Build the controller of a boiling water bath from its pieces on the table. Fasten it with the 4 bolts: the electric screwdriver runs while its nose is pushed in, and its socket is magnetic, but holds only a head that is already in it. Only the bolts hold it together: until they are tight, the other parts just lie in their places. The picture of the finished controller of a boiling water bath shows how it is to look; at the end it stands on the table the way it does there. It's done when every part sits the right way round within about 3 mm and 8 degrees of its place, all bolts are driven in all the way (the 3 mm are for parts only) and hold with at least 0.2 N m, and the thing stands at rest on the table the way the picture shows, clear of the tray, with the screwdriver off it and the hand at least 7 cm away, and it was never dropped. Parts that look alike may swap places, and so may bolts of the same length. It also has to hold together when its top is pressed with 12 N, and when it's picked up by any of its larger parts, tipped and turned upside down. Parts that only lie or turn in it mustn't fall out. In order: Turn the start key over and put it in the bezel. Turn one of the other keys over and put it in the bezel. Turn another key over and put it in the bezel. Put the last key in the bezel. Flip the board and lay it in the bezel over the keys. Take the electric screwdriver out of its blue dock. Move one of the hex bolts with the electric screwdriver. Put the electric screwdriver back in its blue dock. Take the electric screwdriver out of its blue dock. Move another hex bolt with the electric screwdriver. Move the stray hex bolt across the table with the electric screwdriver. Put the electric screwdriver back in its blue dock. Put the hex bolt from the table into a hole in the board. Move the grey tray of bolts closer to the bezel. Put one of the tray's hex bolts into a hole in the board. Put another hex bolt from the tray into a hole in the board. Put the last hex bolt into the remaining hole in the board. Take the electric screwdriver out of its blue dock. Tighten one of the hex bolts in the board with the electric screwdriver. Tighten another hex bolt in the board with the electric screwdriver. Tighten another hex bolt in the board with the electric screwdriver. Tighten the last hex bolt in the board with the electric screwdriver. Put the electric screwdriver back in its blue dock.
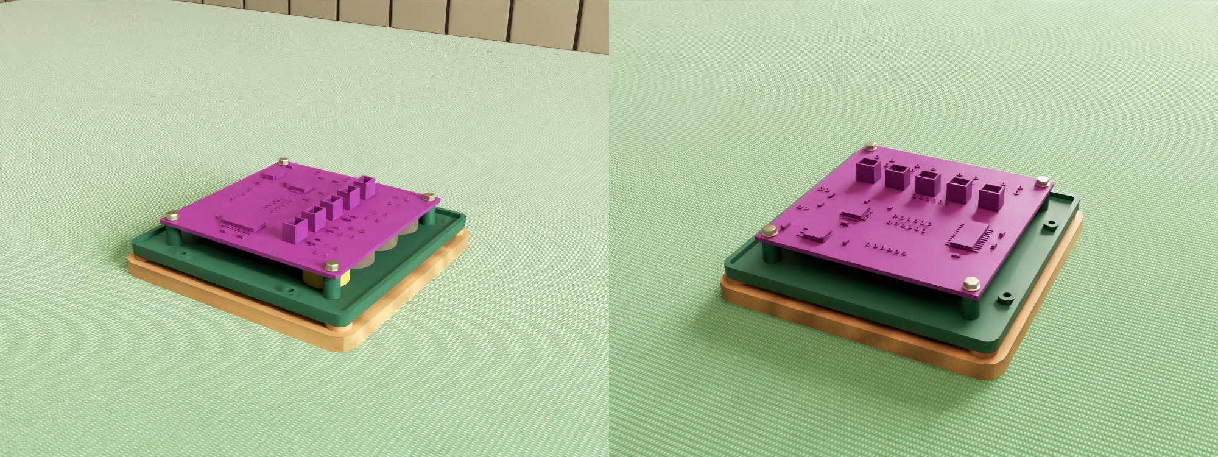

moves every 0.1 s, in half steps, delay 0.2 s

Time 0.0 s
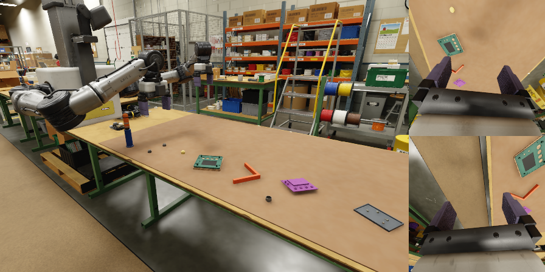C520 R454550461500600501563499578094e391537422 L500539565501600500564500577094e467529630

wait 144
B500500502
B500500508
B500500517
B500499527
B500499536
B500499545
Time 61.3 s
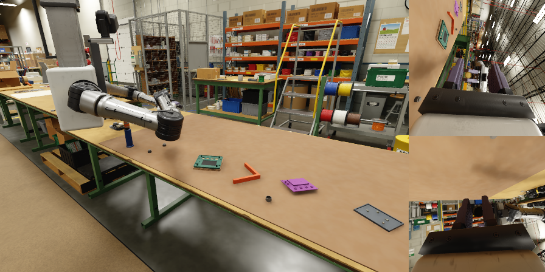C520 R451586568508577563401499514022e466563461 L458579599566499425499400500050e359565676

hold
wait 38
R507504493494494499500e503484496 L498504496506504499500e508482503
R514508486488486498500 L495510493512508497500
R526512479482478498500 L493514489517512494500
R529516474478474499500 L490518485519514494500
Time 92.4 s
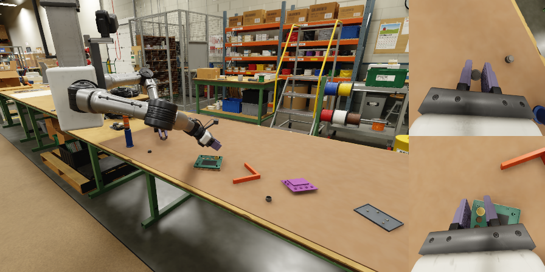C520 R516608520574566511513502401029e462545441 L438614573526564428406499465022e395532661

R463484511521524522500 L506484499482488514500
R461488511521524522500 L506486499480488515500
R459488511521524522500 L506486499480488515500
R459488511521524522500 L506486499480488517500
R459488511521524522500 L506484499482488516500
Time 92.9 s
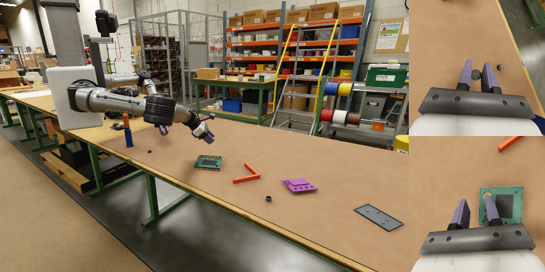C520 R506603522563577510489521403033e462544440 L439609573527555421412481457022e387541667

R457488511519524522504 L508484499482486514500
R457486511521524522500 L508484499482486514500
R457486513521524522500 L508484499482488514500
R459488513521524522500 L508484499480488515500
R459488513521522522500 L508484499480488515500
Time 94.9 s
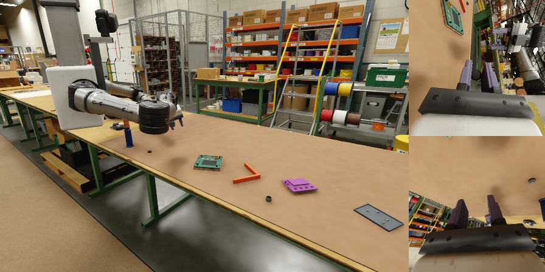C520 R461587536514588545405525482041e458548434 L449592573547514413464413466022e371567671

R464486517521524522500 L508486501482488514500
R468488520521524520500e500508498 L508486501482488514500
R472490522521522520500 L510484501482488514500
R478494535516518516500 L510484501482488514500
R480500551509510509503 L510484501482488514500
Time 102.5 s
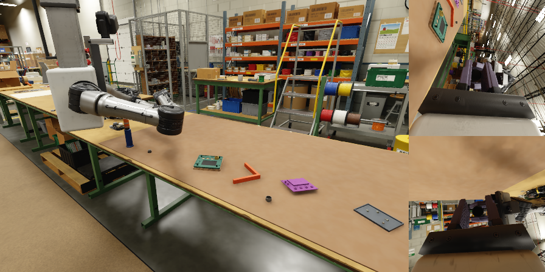C520 R450586569509577563401499514029e467558461 L454583574566500425499400499022e367581667

hold
R500500500500500500493
hold
R500500500500500500493
hold
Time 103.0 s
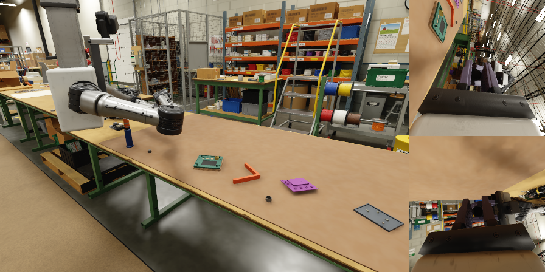C520 R450586569509577563401499514021e467558461 L454583574566500425499400499022e367581667

hold
hold
hold
hold
hold
hold
hold
L500500500500500500514
L500500500500500500513
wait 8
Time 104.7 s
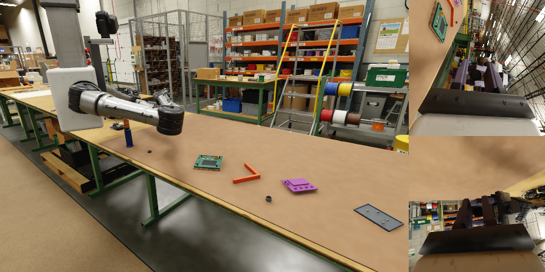C520 R450586569509577563401499514021e467558461 L454583574566500425499400499035e367581667

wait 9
L501500506
L502500516
L504500530500500500503
L506496546
L510490565500500500511
L514486583
L514486583500500500508e477446527
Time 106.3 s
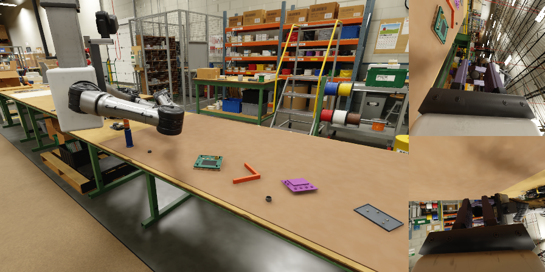C520 R450586569509577563401499514021e467558461 L455582582565500424499400500037e363575671

L510488567
L507492539
L504498516
hold
hold
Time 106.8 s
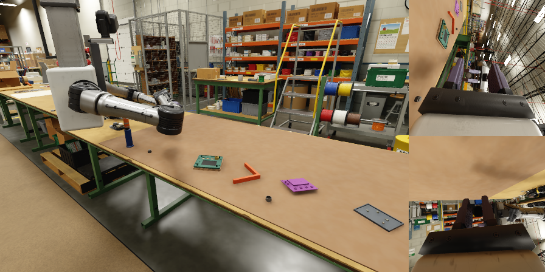C520 R450586569508577563401499514021e467558461 L458579599566500424499400499050e359566676

hold
hold
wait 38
R505504495496498499500 L495504495504504500500
R512508486490494499500 L488508485512512497500
R519514477482492500500 L481512478517518494500
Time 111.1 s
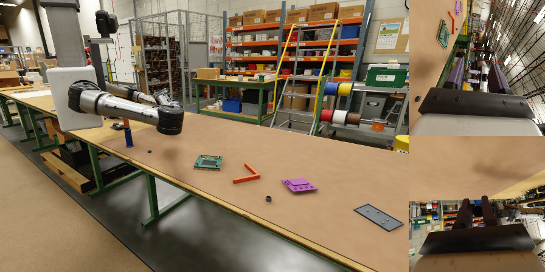C520 R451587569508578562401500514021e467557461 L458580598565501424499400498050e359565676

R527518470474490499500 L476518473523524491500
R528520468470488500500 L474522469525526491500
R528522468470488500500 L474522467525528491500
R528522468470490500500 L472522467525528491500
R528520468470490500500 L472522469527528491500
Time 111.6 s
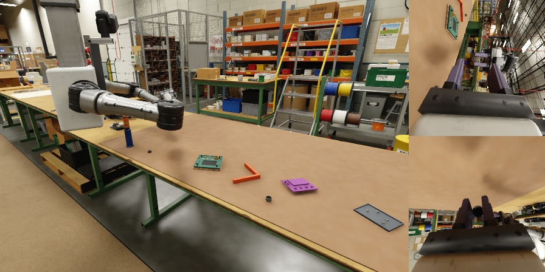C520 R457591561503590544400502504021e468552460 L451585591547513413489403479050e365557676

R528518468472488499500 L474522469525528489500
R528518468472488499500 L474522471522526485500
R528518468470488500500 L474522469522526483500
R528518468470488500500 L472520469522528483500
R530518468472490499500 L474520471520528481500
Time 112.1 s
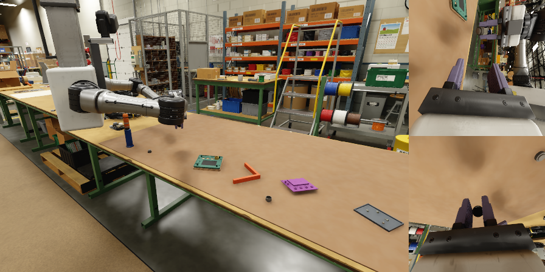C520 R465597552500598517400502492021e469548462 L444591582527529408469412463050e373549675

R530518468472490499500 L474522473520528481500
R528518468469490498500 L474522471520526481500
R530518468471488496500 L474522471520526481500
R533516470473488493500e504484518 L474520471518528480500
R534516470473488491500 L474520471515528478500
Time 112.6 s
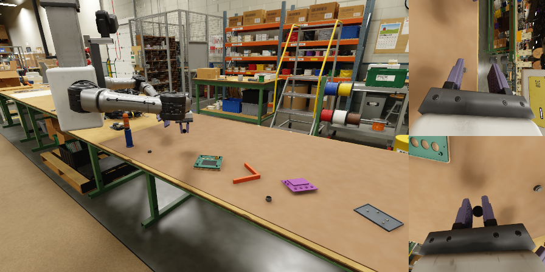C520 R474602542502599488402499480021e470546467 L436597574508545411442429459050e381545671

R533516470472490489500 L476520473513526476500e528488482
R530516468472490489500 L476520473511526476500
R530516468472488489500 L476520471511526474500
R533516470472488489500 L474522471511528474504
R533514470472488489500 L474520473511528474500
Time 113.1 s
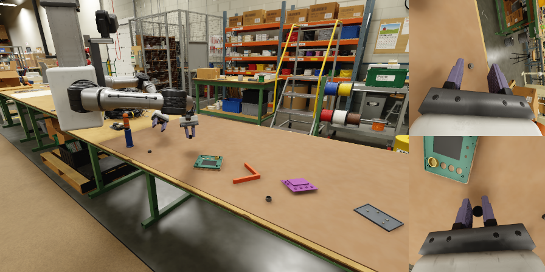C520 R483606535512593466404502471021e471543471 L430602566499553415421448468050e389542666

R533514470473488491500 L476520473509526475500
R533514470473488491500 L476520471507526475500
R533514470472490489500 L476518471505528475507
R531512472472490489500 L476518471503528473500
R527512474472488489500 L476520471501526472500
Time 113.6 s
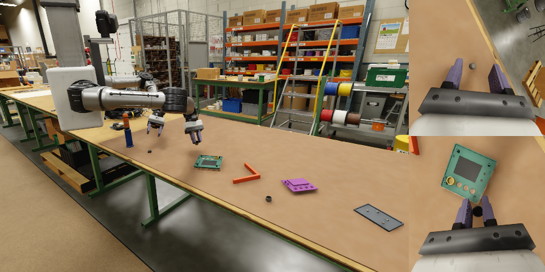C520 R493610525526578443409501459021e471543476 L423608558491561421404474491057e396541660

R525514477475488491500 L476520471501526474500
R523518477479490493500 L476520471501526474503e527500472
R518524484487496496500 L481516476499524478500
R509528493496498499500 L486512482500518482500
R502522498 L491508491501510490500
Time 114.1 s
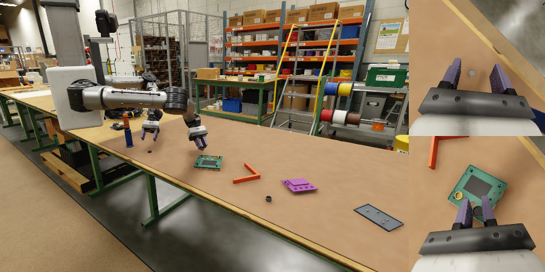C520 R499615520535564432412498453021e471544481 L417613550487564424401497514060e402543654

hold
R500502500 L500500500
hold
hold
hold
hold
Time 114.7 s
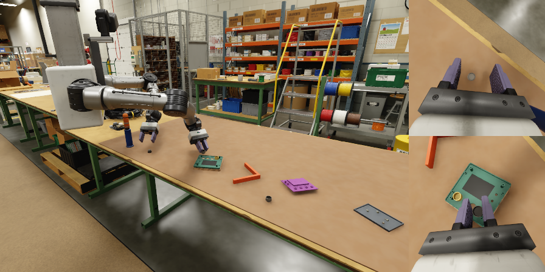C520 R499617520536565433412499452021e471546481 L416614550487564425401500517060e404543653

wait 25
R500508500
R500520500
R500528498
R500526498500500498500
R500518498
hold
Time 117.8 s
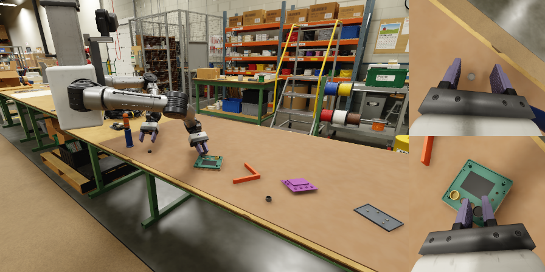C520 R499622519536564432412499452021e470549482 L416614550487564425401500517060e404543653

R502502500
hold
hold
hold
hold
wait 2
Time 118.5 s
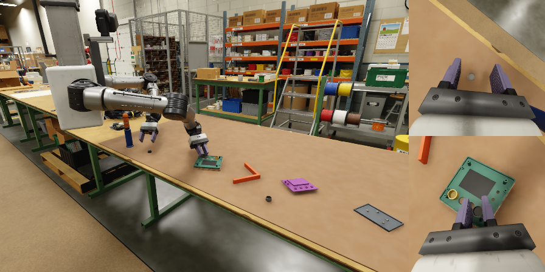C520 R499624519536564432412499452021e470550482 L416614550487564425401500517060e404543653

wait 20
R500502500
R500506500
R500508500
R500506500
hold
hold
hold
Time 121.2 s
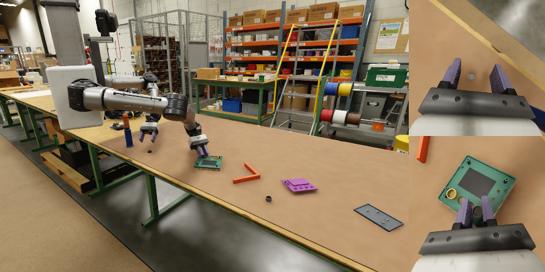C520 R499625519536564432412499452021e470551483 L416614550487564425401500517060e404543653

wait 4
R500502500
R500504500
R500504500500500500515
R500502500500500500507
hold
hold
hold
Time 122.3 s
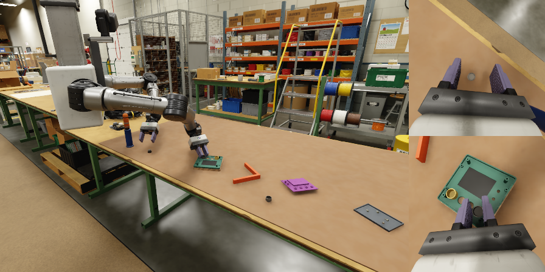C520 R499625519536564432412499452031e470551483 L416614550487564425401500517060e404543653

hold
hold
hold
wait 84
L502508500500500498493
L502528502
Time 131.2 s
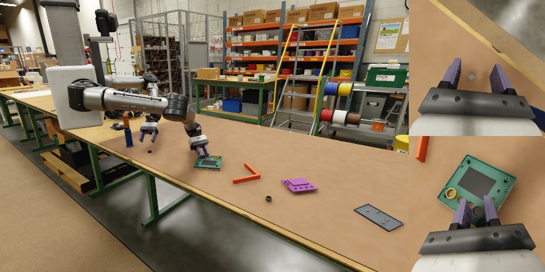C520 R499625519536564432412499452028e470551483 L416614550487564425401500517060e404543653

L502546502
L504558501
L504554501500500500493
L502538502
L500522502502500500493
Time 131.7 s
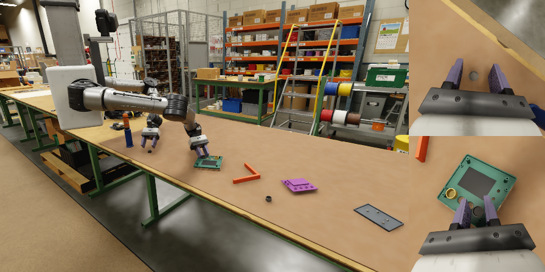C520 R499625519536564432412499452028e470551483 L417626550488564424401501517046e403553652

hold
hold
hold
L500500500500500500493
hold
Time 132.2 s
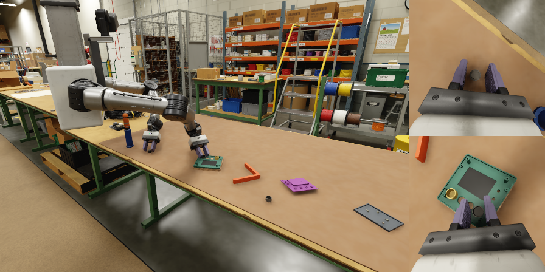C520 R499625519536564432412499452028e470551483 L417628550488565425401501517039e403555651

L500500500500500500493
hold
L500500500500500500493
hold
hold
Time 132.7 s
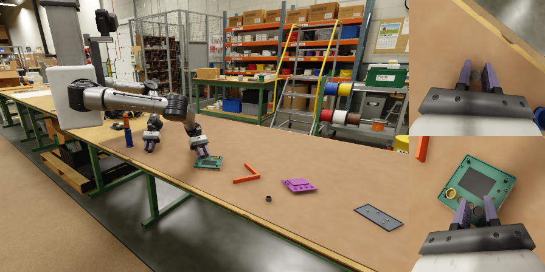C520 R499625519536564432412499452028e470551483 L417628550488565425401501517022e403555651

hold
L500500500500500500493
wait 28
R500496500 L500496500
R500480500 L500478500
R500460500 L502456502
R502444500 L509436505
R498436502 L513430508498500502500
R489436505506502501500e504456483 L513444508491492511500
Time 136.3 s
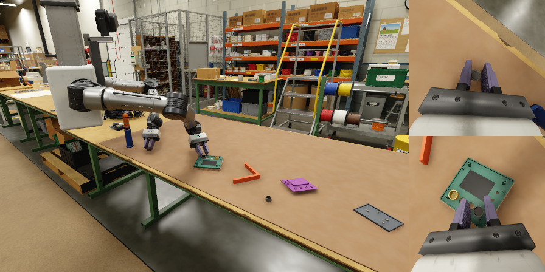C520 R499619519536564432412499452028e471547481 L418622550488565425401501517022e403548653

R481446506512504502505e502452482 L513466506484482520500e467522528
R473460507523508505500 L513476506481478525500
R469472512531512506503 L517478508481478527500
R463484513533512508500 L517484510481478527500
R458480515535512508500 L518480512481478525500
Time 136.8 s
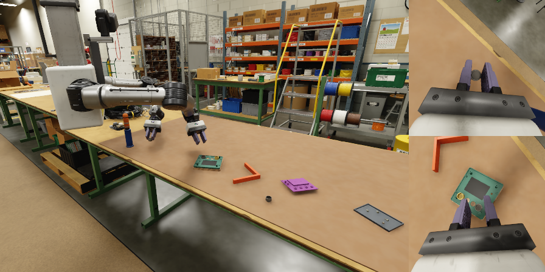C520 R494605521532574440410503456029e471538473 L422610553489554417401487505022e395552660

R458482515535512506500 L520480514483478524500
R460484517535512506500e493494459 L524480513483478526500
R460484517535512508503 L524480513481478525500
R460482519535512508504 L524482513481478525500
R458484517535512508500 L522484513481478525500
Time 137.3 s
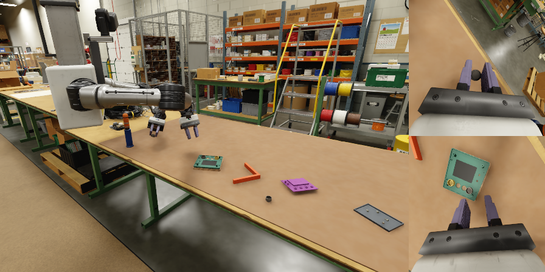C520 R483600525522591465406510469031e469536462 L427604556496537407408463489022e386560664

R458480517537512505506 L522480513481478525500
R460480517537512505500 L524480513483476524500
R460480519535510508500 L524480515483478526500
R460480519535510508500 L524480515481478527500
R460480517535512508500 L524480515481478525500
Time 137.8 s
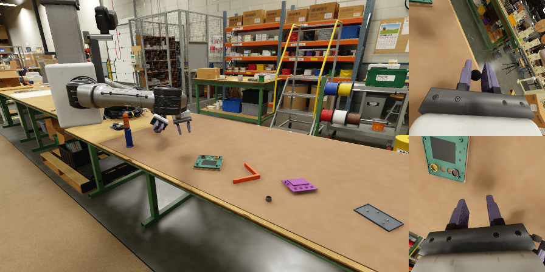C520 R470595531513599499402512485037e466539451 L434598560511520403425438479022e379566666

R458480517535512508500 L522480513481478525500e483522510
R458478517535512506503e485506464 L524480515483478524500
R458476517535510506500 L524480517483478524500
R462474519537510505505 L524478517481478525500
R462482519537512507500 L524484515481476525500
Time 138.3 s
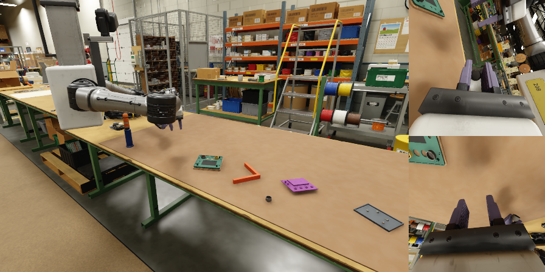C520 R460589535509596527400510498037e462541441 L440593564526509404444420478022e374570667

R462482519535512508504 L524482515483476524500
R468482522535510508500 L524482515483478524500
R475484529535510506500 L524482517481478525500
R481492541525508503500 L524482517481478525500
R484500552512504502500e524516543 L525482519483478524500
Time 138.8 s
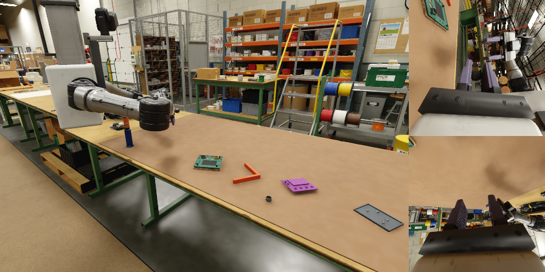C520 R451584541508582557401502511044e458547434 L447588568545501411469406483022e369575668

R496508561 L525482521483478524500
R506512564502500500500 L525482519483478524500
R508512551 L520486512484482520500
R504512534 L513494506490488513500
R502506516 L506496503495494507500
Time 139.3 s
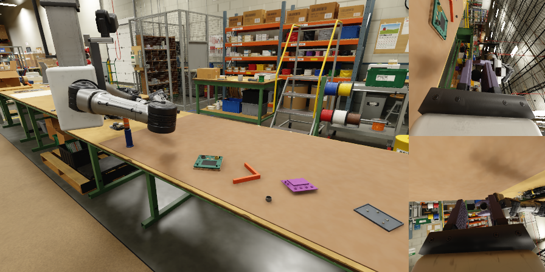C520 R449585558508577564401499514044e464552448 L454583574563499422496400497022e367579667

hold
hold
hold
hold
hold
hold
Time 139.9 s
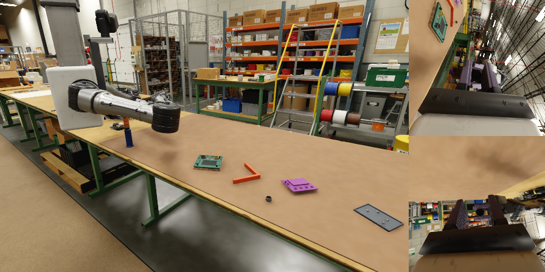C520 R449586559508577564401499514044e465552451 L455583574565500424499400500022e367580667

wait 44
R501500506500500500496
R502500518
R506500530500500500493
R507498539
R507498537500500500493
R505498526
R503498512
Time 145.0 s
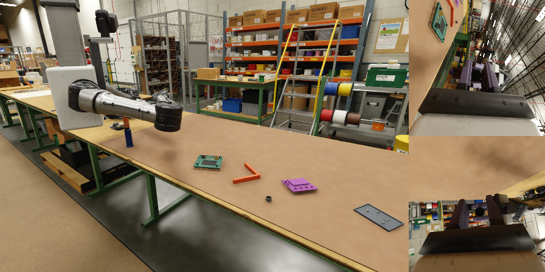C520 R450586566508577564401499514034e467553459 L455583574565500424499400500022e367580667

R500500504
hold
hold
R500500500500500500493
hold
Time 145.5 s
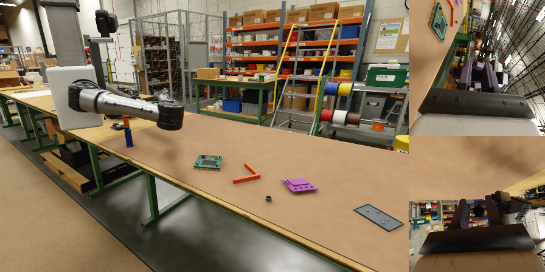C520 R451586569508577564401499514034e468553461 L455583574565500424499400500022e367580667

hold
hold
R500500500500500500493
R500500500500500500493
R502500500500500500493
hold
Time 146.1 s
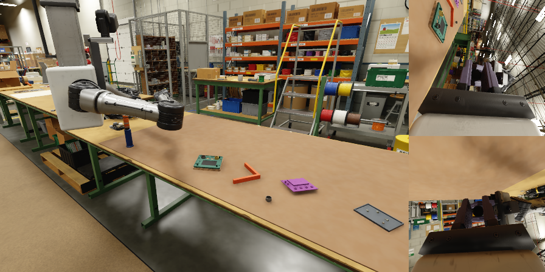C520 R451586569508577564401499514022e468553461 L455583574565500424499400500022e367580667

hold
R502500500500502500493
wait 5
L498500500500500500514
L498500500500500500512
hold
hold
hold
hold
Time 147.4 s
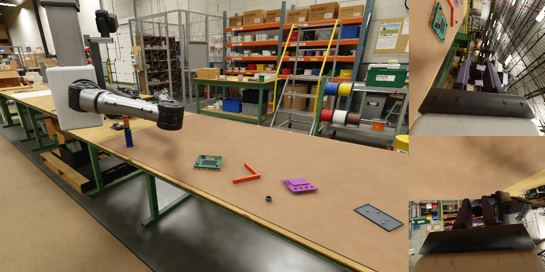C520 R451586569508577563401499514021e468553461 L455583574565500424499400500034e367580667

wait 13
L501500506
L502500514
L504498530500500500503
L508496547
L510490567500500500512
L512484583
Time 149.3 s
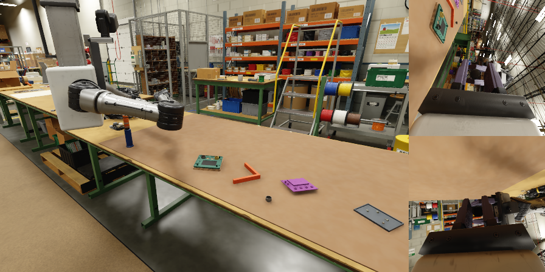C520 R451586569508577563401499514021e468553461 L455582579565500424499400500034e364576670

L512484581500500500514
L510488565
L505494540
L502498516
hold
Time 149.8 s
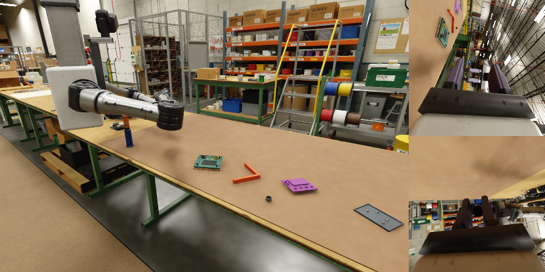C520 R451586569508577564401499514021e468553461 L458579598565500424499400500050e359566676

hold
hold
hold
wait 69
R505504493494494499500
R514510484486488500500
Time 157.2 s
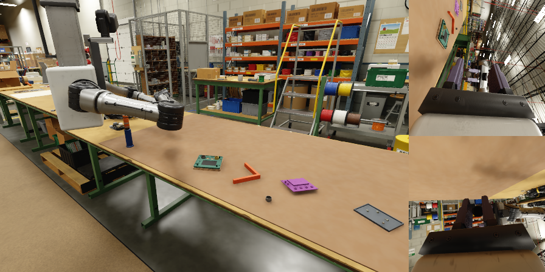C520 R451586569508577563401499514021e468553461 L458579599565500424499400500050e359566676

R525516475478484499500
R532520468472480499500
R534520464468478500500
R534522464468478498500e504470503
R534522464469478498500
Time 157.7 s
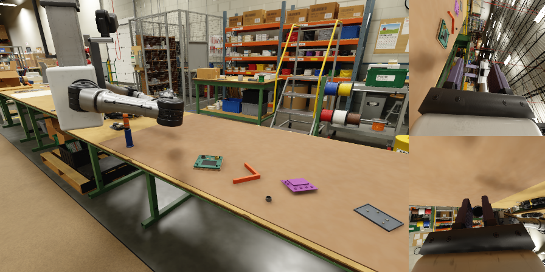C520 R457590563501587549400501500021e468547459 L458579599565500424499400500050e359566676

R534520464469478498500
R534520464468478498500
R534520466468478498500 L500500500
R534520468469478494500
R536520467472478489500
